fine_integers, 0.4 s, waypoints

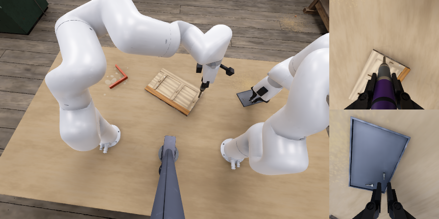R 359 -455 53, -9 11 -99, -77 -64 0, 11. L 349 -142 183, 1 -6 -100, -100 0 -1, 29. Camera -100 7 785, 41 5 -91, 12 -99 0
35862,-45470,5259,-27842,13041,1941,1100,34852,-14221,18274,21971,-21879,768,2921

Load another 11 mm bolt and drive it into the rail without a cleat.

35882,-45467,5281,-27840,13037,1939,1100,34719,-13946,17474,22005,-21928,644,0
